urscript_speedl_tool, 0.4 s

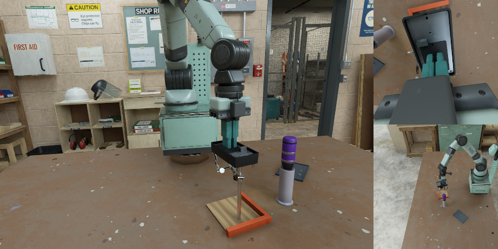R 108 180 511, 0 100 0, -94 0 -35, 7. Camera 391, -1 24 97, 100 4 0

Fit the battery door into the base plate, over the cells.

speedl(in_tool([0.000, 0.000, -0.001, 0.00, 0.00, 0.00]), a=5)
rq_move(196)
